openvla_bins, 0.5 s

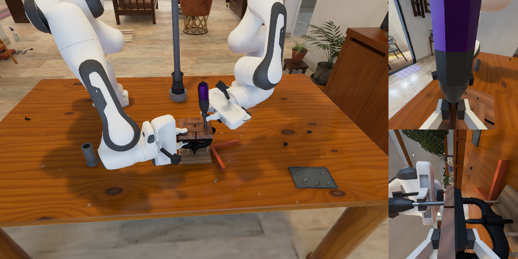R -37 26 821, 91 -25 33, -2 78 63, 34. L 43 -49 796, -86 42 -30, -51 -57 65, 11. Camera 669, 1 -78 -63

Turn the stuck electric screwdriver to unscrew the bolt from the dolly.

128 128 128 128 128 128 0 128 128 128 127 129 128 95
